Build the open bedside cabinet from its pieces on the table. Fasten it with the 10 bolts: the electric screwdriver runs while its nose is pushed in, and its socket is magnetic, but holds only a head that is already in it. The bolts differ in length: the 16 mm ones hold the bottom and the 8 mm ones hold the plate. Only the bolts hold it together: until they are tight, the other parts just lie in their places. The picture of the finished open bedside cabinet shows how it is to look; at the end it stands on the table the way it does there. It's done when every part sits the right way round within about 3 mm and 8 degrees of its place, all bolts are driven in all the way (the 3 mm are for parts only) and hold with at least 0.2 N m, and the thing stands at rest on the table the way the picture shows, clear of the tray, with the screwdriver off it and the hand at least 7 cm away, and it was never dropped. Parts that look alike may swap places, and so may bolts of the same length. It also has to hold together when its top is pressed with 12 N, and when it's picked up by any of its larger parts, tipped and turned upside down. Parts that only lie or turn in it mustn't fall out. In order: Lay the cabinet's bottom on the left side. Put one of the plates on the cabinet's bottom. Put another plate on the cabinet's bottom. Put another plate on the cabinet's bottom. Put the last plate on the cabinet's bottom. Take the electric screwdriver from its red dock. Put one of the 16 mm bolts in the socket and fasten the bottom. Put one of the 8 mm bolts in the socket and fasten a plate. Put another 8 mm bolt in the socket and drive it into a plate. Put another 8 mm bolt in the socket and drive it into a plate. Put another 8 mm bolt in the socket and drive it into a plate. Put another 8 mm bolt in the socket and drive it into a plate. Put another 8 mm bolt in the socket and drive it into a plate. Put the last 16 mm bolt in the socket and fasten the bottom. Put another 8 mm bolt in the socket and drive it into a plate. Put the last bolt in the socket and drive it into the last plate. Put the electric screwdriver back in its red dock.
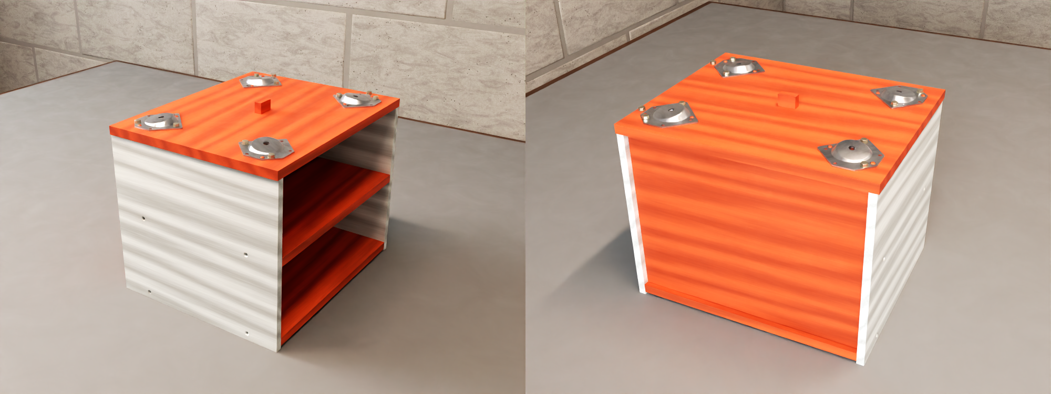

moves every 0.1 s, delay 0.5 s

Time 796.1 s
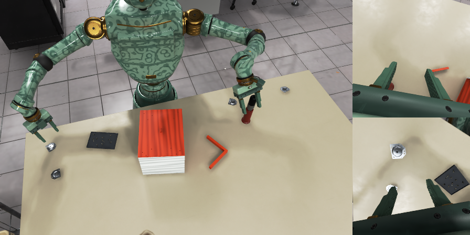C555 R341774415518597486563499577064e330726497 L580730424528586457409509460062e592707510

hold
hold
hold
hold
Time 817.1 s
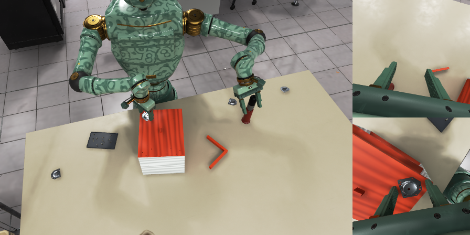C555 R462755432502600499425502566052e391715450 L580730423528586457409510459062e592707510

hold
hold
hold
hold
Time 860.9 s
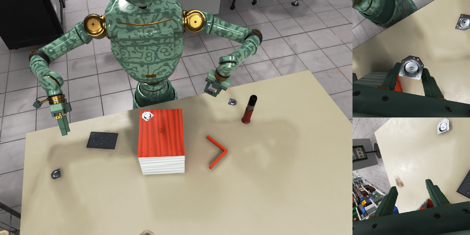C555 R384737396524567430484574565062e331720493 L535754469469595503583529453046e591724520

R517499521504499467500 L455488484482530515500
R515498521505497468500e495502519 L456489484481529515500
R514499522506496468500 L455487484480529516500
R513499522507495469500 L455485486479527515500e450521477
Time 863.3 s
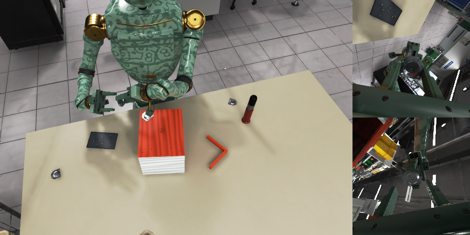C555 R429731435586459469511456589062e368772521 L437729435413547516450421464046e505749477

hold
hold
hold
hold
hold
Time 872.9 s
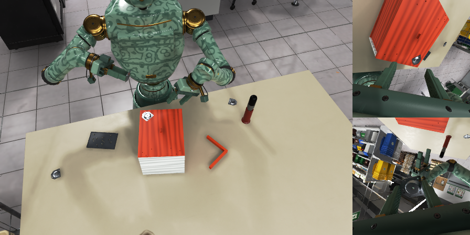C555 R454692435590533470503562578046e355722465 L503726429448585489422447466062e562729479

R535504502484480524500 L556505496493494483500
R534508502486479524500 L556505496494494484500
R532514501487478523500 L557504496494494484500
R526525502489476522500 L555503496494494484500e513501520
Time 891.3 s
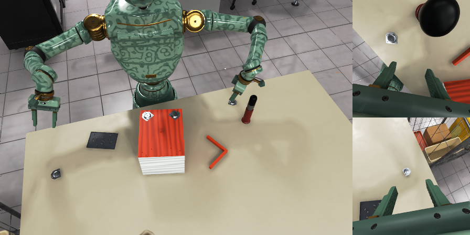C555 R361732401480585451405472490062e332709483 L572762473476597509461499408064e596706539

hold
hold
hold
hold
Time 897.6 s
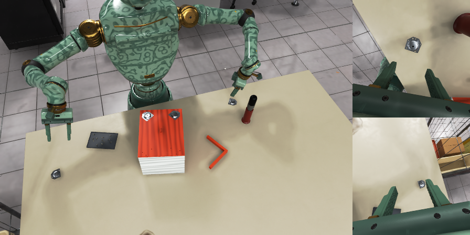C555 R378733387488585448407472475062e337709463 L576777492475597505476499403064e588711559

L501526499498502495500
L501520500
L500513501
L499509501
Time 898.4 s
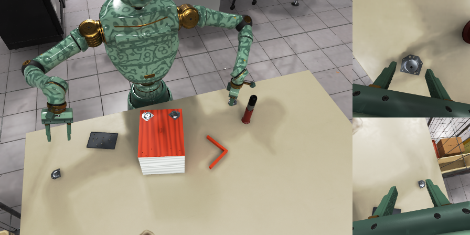C555 R378733387488585448407472475062e337709463 L578799492498600499467498406064e586720558

L500506500
hold
hold
hold
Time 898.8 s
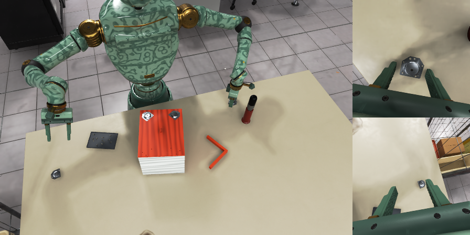C555 R378733387488585448407472475062e337709463 L577801492498600499467498406063e586721558

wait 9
L500505501
L500504501500500500495
hold
hold
L500504501500500500495
hold
L500504500500500500495
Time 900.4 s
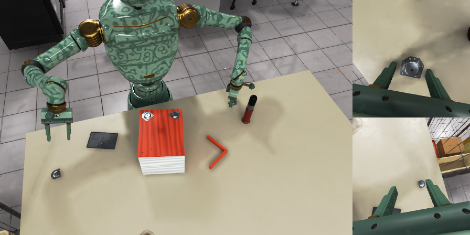C555 R378733387488585448407472475062e337709463 L578801492498600499467498406063e586721558

hold
L500504500500500500495
hold
L500504500500500500495
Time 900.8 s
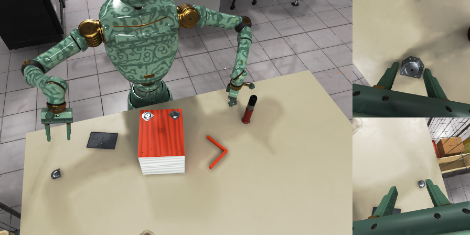C555 R378733387488585448407472475062e337709463 L577801492498600499467498406055e586721558

hold
hold
hold
hold
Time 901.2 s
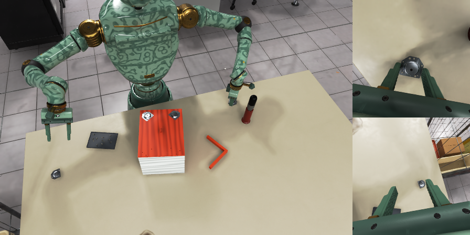C555 R378733387488585448407472475062e337709463 L577801492498600499467498406046e586721558

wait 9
L500500500500500500490
L501490500
L501477499500501500500
L500465497500504500500
L498459495500508500500
L496453494500511500500
L494449494501513500500
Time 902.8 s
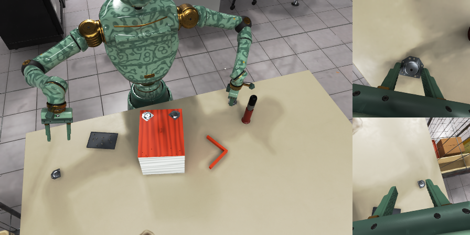C555 R378733387488585448407472475062e337709463 L577801492498600499467498406045e586720558

L492449493501515501500
L492450491500517501500
L494452491500517500500
L494452491501518500500
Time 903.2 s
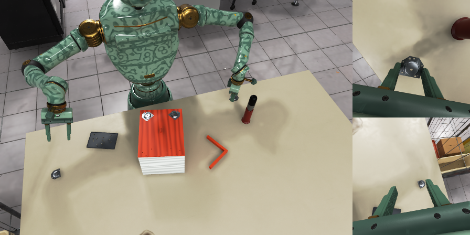C555 R378732387488585448407472475062e337709463 L577785490498600499459498409045e588712559

L494451490501519500500
L491454484500519501500
L485461474500520501500
L480472464501520500500e496499449
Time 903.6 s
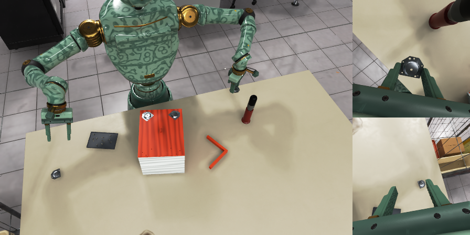C555 R378733387488585448407472475062e337709463 L574763486498600499439498421045e588709557

L477484458500520499500e493493448
L476494457499520500500e491492453
L475498457499520500500e488493455
L475498457499519500500e484494456
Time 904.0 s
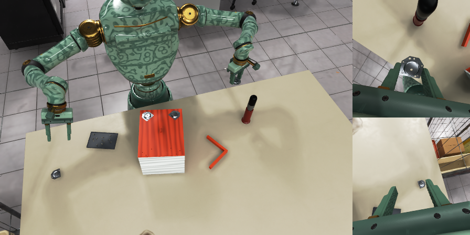C555 R378732387488585448407472475062e337709463 L571744480497600500420498440045e588711545

L473498457499519500500e481495456
L473500457499519500500e478497457
L475501455499518500500
L474501454499517501500
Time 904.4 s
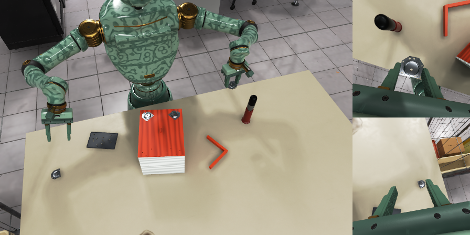C555 R378733387488585448407472475062e337709463 L562738462498600502406499467045e585708524

L472502455499517501500
L472502456499516500500
L474500457498513500500e460497465
L477499462498511500500
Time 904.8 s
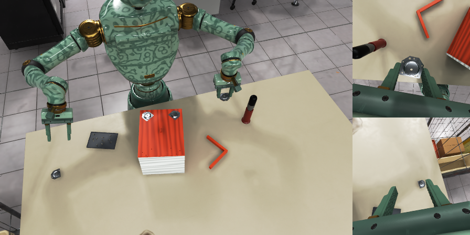C555 R378733387488585448407472475062e337709463 L551737443499600502400499495045e575706504

L483499472499508500500
L490501484499504500500
L496501493499502500500
hold
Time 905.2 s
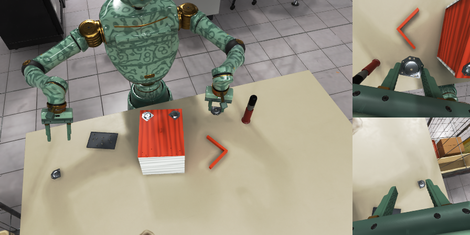C555 R378733387488585448407472475062e337709463 L539738423498600503402498519045e559706487

hold
hold
hold
B500500499
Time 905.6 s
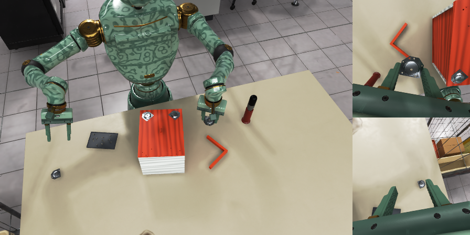C555 R378733387488585448407472475062e337709463 L533737412499600502404498528045e549705481

B500500491
B500500476
B501500461
B501499448
B501499438
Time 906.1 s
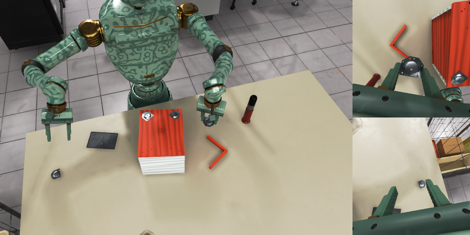C555 R378733387488585448407472475062e337709463 L533737412499600502404498529045e549705481

B501500431
B501500429
B501499430
B500499436
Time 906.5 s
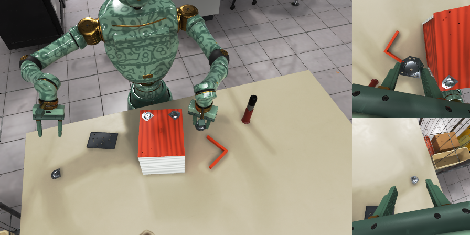C555 R361733395483585450405472485062e328709475 L518737404499600502408498539045e541705470

B500499446
B501500458
B501500472
B500500488
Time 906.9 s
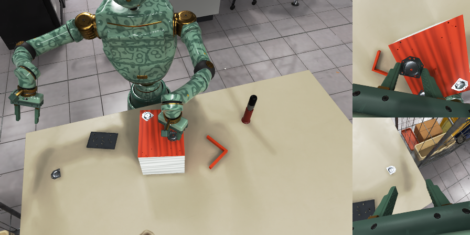C555 R330733416473585454404472505062e315709501 L486737392500600503418498557045e522705452

hold
hold
hold
hold
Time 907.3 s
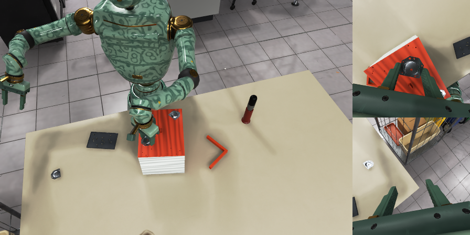C555 R314733432467585458406472517062e310709518 L465737388500600502426498567045e509705443

hold
hold
hold
hold
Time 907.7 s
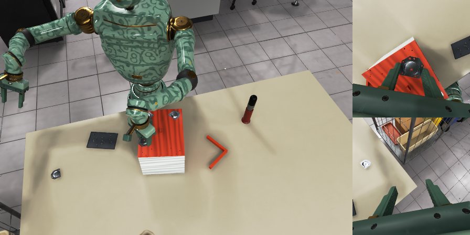C555 R313733432467585458406472518062e309709519 L464737388500600502426498568045e508705442

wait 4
L501500501
L503505502
L506511503
L507517504500499500500
L507521504
L504518503
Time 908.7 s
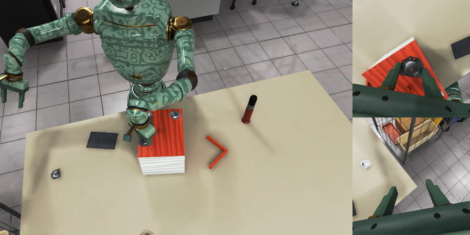C555 R313733432467585458406472518062e310709519 L464737388500600502426498568045e509705442

L502512502
L501506501
hold
hold
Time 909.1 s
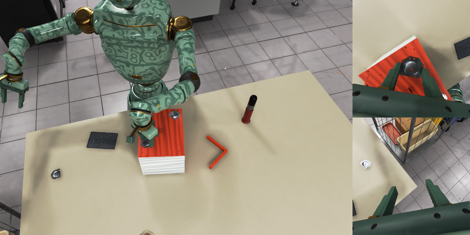C555 R313733432467585458406472517062e310709519 L467744389500600502426498567045e512711443

hold
hold
L500499501
hold
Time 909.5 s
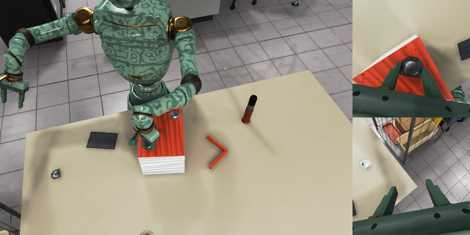C555 R313733432467585458406472518062e309709519 L467748390500600502426498567045e513713444

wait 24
L498501497499500499500
L494504493
L493506493
L495507496
L499506498
L500505500
hold
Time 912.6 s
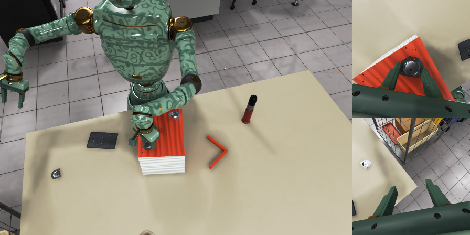C555 R313733432467585458406472518062e310709519 L466749389501600502426499567045e510713444

L501501501
hold
hold
hold
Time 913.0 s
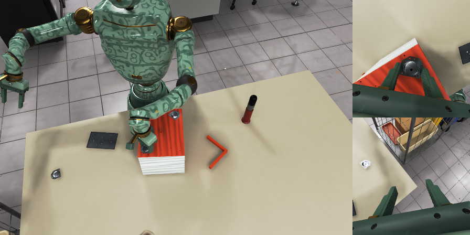C555 R313733432467585458406472518062e310709519 L465751387501600502426499567045e508715444

hold
hold
hold
hold
